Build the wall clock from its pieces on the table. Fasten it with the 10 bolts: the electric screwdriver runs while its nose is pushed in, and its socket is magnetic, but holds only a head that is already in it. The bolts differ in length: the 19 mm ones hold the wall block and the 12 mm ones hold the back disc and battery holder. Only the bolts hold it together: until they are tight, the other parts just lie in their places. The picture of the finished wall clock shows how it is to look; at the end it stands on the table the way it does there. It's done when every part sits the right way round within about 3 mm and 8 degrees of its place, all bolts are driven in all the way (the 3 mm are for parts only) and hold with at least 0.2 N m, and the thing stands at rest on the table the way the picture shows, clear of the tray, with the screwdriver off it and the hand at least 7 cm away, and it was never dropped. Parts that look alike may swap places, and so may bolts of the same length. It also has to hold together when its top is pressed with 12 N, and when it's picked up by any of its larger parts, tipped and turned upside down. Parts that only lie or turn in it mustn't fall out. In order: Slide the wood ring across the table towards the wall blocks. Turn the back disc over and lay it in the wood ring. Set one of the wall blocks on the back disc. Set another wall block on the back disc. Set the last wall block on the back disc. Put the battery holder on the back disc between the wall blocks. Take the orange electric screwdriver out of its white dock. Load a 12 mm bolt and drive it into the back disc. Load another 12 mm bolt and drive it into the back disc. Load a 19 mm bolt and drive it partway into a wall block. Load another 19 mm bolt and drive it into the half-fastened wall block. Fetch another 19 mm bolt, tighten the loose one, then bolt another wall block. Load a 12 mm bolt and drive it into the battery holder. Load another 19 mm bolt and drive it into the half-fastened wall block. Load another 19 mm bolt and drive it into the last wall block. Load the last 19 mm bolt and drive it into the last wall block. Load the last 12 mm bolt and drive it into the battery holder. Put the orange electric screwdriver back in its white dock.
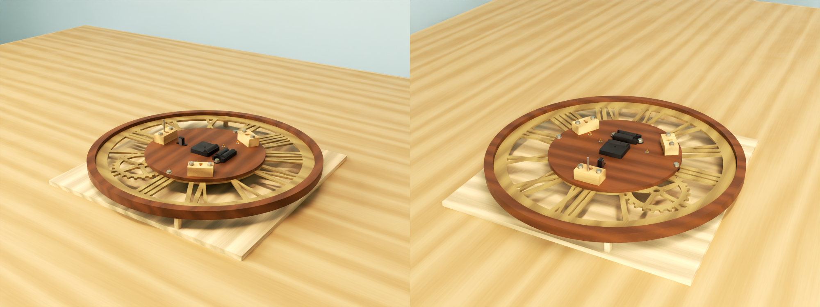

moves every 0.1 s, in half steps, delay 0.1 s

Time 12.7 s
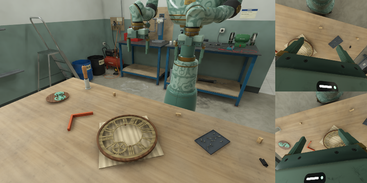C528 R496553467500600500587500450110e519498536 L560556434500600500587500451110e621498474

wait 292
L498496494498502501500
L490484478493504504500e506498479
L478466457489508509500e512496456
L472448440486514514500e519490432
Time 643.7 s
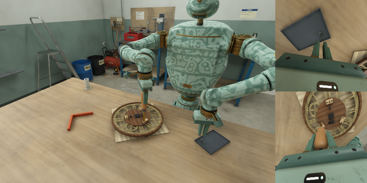C528 R505601407500600500481500598034e478551474 L577636384500600500401500513012e642551384

L500500500
hold
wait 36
L499502498500502500500
L500506493500506500500
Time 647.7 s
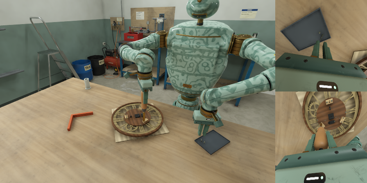C528 R505601407500600500481500598034e478551474 L577636384500600500401500514012e642551384

L498510487500510500500
L497514481500514500500
L498516479500516500500
L499516481500516500500
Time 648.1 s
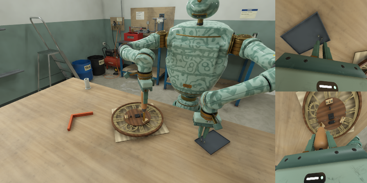C528 R505601407500600500481500598034e478551474 L576638381500600500402500522012e641552384

L498516487499514498500
L498514494499510498500
L499512498
L500508500
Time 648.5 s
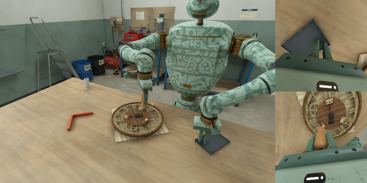C528 R504601407500600500481500598034e478551474 L576642378501600500405501531012e639554384

L502506499
hold
L500506500501500502488
hold
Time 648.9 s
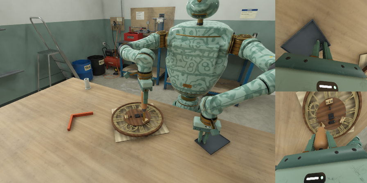C528 R505601407500600500481500598034e478551475 L576642378501600499405501531012e639554385

L503506501
hold
hold
hold
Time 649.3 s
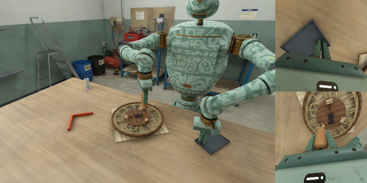C528 R505601407500600500481500598034e478551475 L576642378500600500405500531006e640554384

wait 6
L503504501
L501498502
L500492500
L501488497
L504490495
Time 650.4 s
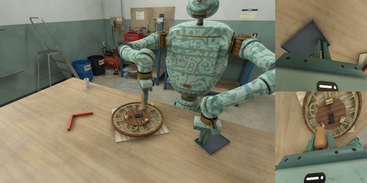C528 R505601407500600500481500598034e478551474 L576640378500600500405500531006e640553384

L508496490
L508504487
L504508492e496498501
L501510497
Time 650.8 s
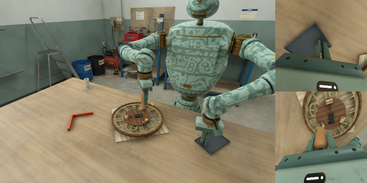C528 R505601407500600500481500598034e478551474 L577641376500600500405500531006e641553384

L499508498
L500506500500500500514
L500504500500500500506
hold
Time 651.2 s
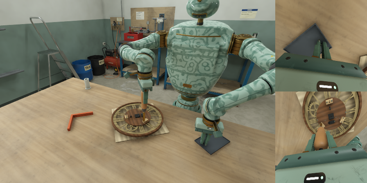C528 R505601407500600500481500598034e478551475 L577642376500600500405500531014e640553384

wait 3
L501504502
L501502502
L503500505
L505500511
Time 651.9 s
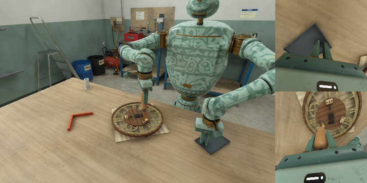C528 R505601407500600500481500598034e478551475 L577642376500600500405500531012e640553384

L506500516
L504500517
L503502512
L503504508
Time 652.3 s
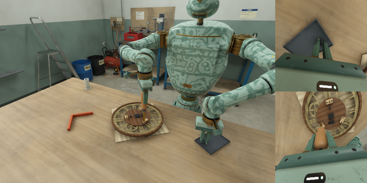C528 R505601407500600500481500598034e478551475 L578642379500600500405500531012e642553384

L501504504
hold
hold
L500500500500500500488
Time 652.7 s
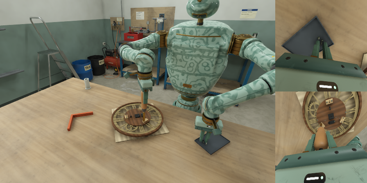C528 R505601407500600500481500598034e478551475 L578642380500600500405500531012e642553384

hold
hold
hold
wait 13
R498504501502494499500 L500494500
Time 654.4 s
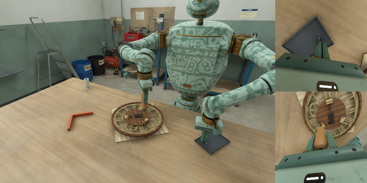C528 R505601407500600500481500598034e478551475 L579642380500600500405500531002e642553384

R498498501502488499500 L500488500
R498476501 L502480499
R501456502 L502478499
R501460502 L501486502
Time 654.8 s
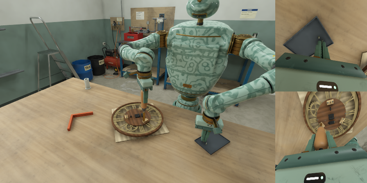C528 R504598407500600501475500597034e478548474 L579640379500600500405500531002e643551384

hold
hold
hold
hold
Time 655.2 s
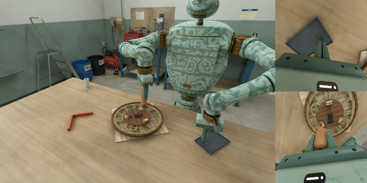C528 R504594407500600501476499597034e478547474 L579639379500600500405500531002e643551384

R501496502
hold
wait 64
R501494502 L500496500
R501490502 L500490500501502502500
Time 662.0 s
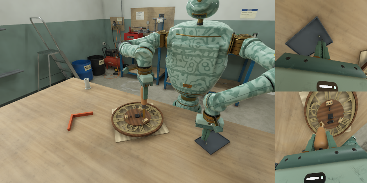C528 R504594407500600501475499597034e478547474 L579639379500600500405500531002e643551384

R504482502 L498484501502506506500
R509474499 L492480503500514514500
R517470496 L486478504501522523500
R527470489 L480478506502532535500
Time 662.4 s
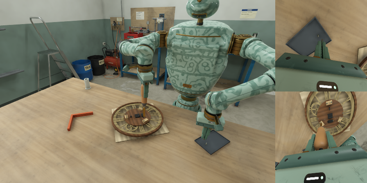C528 R505591407500600501475499597034e478544473 L577635380493600501408493538002e648550384

R535474484 L474480508501538540500
R543480481 L469482508497540545500
R546482479 L468482509493540548500
R549484479 L468482509489540548500
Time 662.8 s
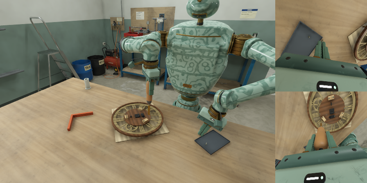C528 R512586404500600501475499597034e482541469 L572632381468595505424471559002e656552385

R549484479 L471482510486538550500
R549484479 L471482510483536550500
R549482479 L471482510480534549500
R549482479 L469482511478532550500
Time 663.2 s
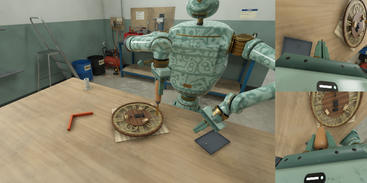C528 R524583398500600501476499597034e491537461 L565628383436576510463457582002e667560389

R547482481 L471480510477528552500
R547484481 L472478509472524552500
R546486479 L472478509471522553500
R547484481 L472478509468520553500
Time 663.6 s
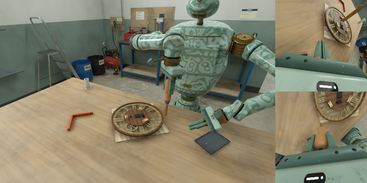C528 R534580393500600501476499597034e500535455 L558623384415550514496467594002e671575396

R547484481 L472480509470516552500
R545488482 L471482510472510548500
R539494483 L469484508474506541500
R530500487 L471490507479502531500
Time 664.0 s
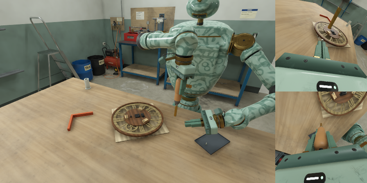C528 R544578389500600501475499597034e509533451 L552620386404521516514491599002e668593408

R522502493 L473496506489502519500
R512504497 L480498506495500511500
R504504499 L488500503
L495500503500500500500
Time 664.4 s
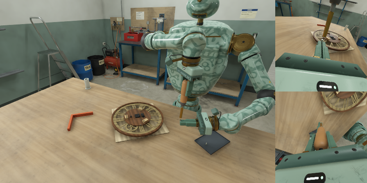C528 R548579387500600501475499597034e512534449 L547619387402510515516501599002e664598411

hold
hold
hold
hold
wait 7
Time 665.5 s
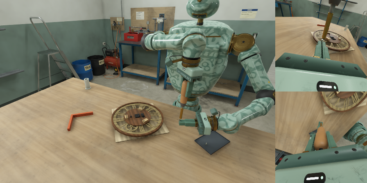C528 R548579387500600501475499597034e512534449 L547619387402510516516500599002e664598411

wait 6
R501498502
R500502500
R497508499
R497510499
R498508501
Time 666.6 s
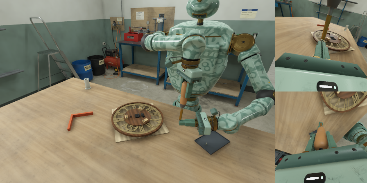C528 R548581387500600501475499597034e512535449 L547619387402510516516500599002e664598411

R498504501
R500504500500504500500
R501504502498534501500
R503502501499570503500
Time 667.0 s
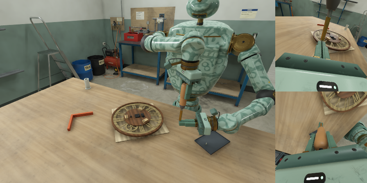C528 R547582387500600500486500599034e512535449 L547620387402511516516500599002e664598411

R500500500500590500500
R501502502500592500500
R501502502500592500500
R502500503500592500500
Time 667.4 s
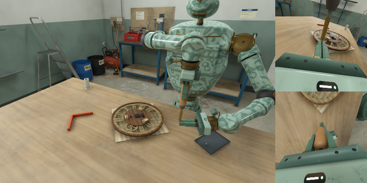C528 R547582387500600500551500586034e512530450 L547619387402511516516500599002e664598411

R502500503500592500500
R501502502502592499500
R501502502502592499500
R501500504500592500500
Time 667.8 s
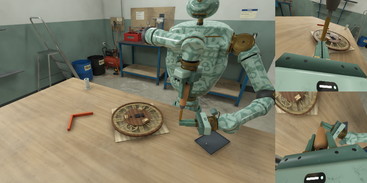C528 R547582387500600500591500541034e513526450 L547619387402511516516500599002e664598411

R501500504500592500500
R499500503502584499500
R500502500503522501500
R502502503501450502500e501510497
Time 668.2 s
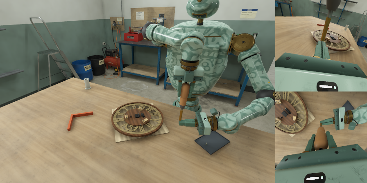C528 R547582387500600500599500485034e514522451 L547619387402511516516500599002e664598411

R501502504500414500500
R499502503502406499500
R500504500502406499500
R503502501500406500500
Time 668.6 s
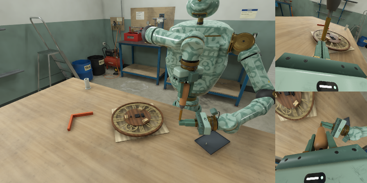C528 R547582387500600501591500540034e513525451 L547619387402511516516500599002e663598411

R499502503499404498500
R499502503499404498500
R498500501501406497500
R501500502500406500500e499520496
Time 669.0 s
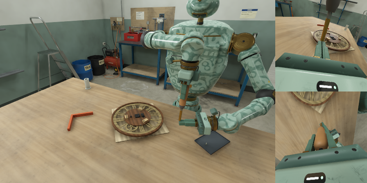C528 R547582387500600501536499593034e512533450 L547619387402511516516500599002e663598411

R503500501500406500500
R503498501500412500500
R503498501500442500500
hold
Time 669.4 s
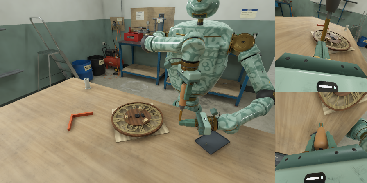C528 R547582387500600501479499598034e512536449 L547619387402511516516500599001e664598411

hold
R499498503499500498500
hold
hold
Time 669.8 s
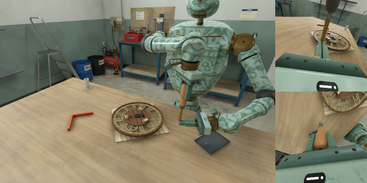C528 R547582387500600501475499597034e512537449 L547619387402510516516500599001e664598411

hold
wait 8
L501498502500500500515
L501498502500500500506
hold
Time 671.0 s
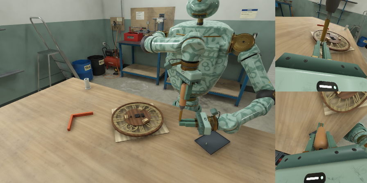C528 R547582387500600501475499597034e512537449 L547619387402510516516500599015e664598411

hold
hold
R501492502
R501484502
R501474502
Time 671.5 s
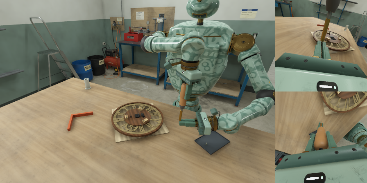C528 R547582387500600501475499597034e512537449 L547619387402510516516500599005e664598411

R500470500
R500472500
R501480502
hold
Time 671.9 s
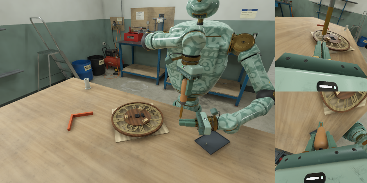C528 R547577387500600501475499597034e513533449 L547619387402510516516500599005e664598411

R501494502
hold
hold
hold
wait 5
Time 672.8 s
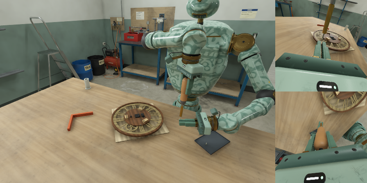C528 R547576387500600501475499597034e513533449 L547619387402510516516500599005e664598411

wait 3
L500500500500500500507
R498496504 L504498499
R494496506 L510498501502500496500
R483496511 L519500499507498488500
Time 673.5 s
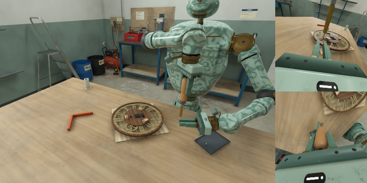C528 R547576387500600501475499597034e512533450 L548619387402511516516499599012e665597411

R472498519 L527504497514498481500
R458506528 L530508494522496468500
R447514533 L530512494528492459500
R440518536 L532514493531486453500
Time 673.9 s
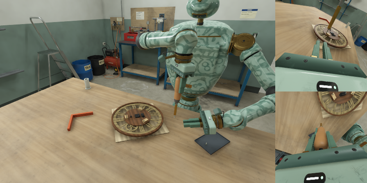C528 R538578392500600500475500597034e502534454 L554621386406530515510481598012e671586403

R439520538 L532516493532484450500
R440520540 L533516492532480450500
R440522540 L533518492532476450500
R440522540 L533518492529474450500
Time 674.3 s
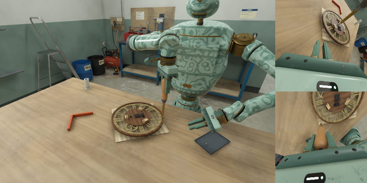C528 R525583400500600500475500597034e489538463 L561624384420558513485460590012e670565392

R442520539 L533516492526470449500
R445522537 L533516492523468451500
R449522532 L532516493520466451500e462452479
R460522527 L532516493517464450500
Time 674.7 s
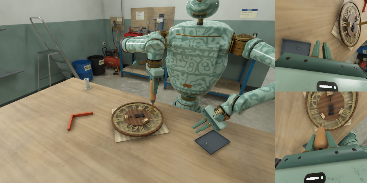C528 R514587407500600500475500597034e481541470 L567627382439579509455456577012e666555388

R470522520 L533514495516462451500
R482516512 L535514496514458452500
R494512506 L535512496509458453500
L533510495505460453500
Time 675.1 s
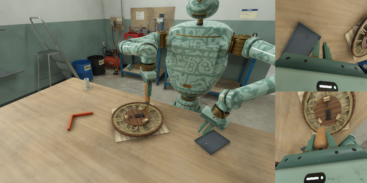C528 R508592411500600501475499597034e476545475 L574630380468595504421471554012e658548385

L530512494503460457500
L524516496500466464500
L517516501499476474500
L509516503499486484500
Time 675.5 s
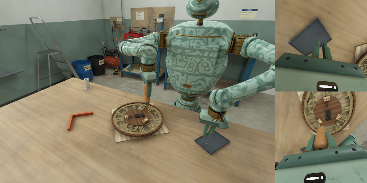C528 R508593411500600501475499597034e476546475 L581634379497600500404497529012e646544384

L504512502499494491500
L502506503
L499502503500500500500
hold
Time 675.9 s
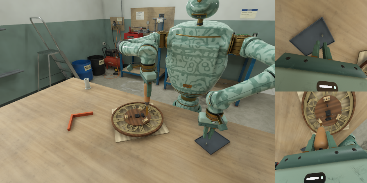C528 R508593411500600501475499597034e476546475 L581636379500600500403500526012e643545384

hold
hold
hold
hold
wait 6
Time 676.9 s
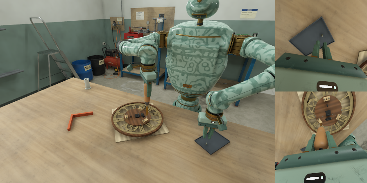C528 R508593411500600501475499597034e476546475 L581636379500600500403500526012e643545384

hold
R501500502
R499504503
R501506502
R503506501
R503506501
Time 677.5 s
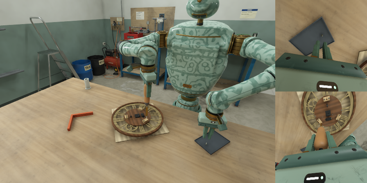C528 R508594411500600501475499597034e476547475 L581636379500600500403500526012e643545384

R500506500
R498506501
R501506502
R501504502
